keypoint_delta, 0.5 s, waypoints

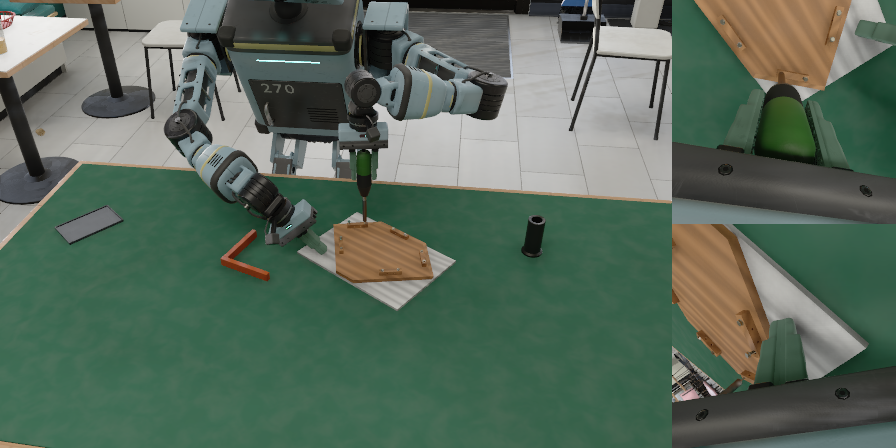R -70 971 1249, 64 76 -2, -76 65 3, 0. L 37 821 1336, 0 99 -10, -100 0 0, 36. Base. Camera 1752, -2 59 81, 100 4 0

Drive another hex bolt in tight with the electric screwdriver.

R501505500498502500498502500 L500501500513500499486500499 B500500500
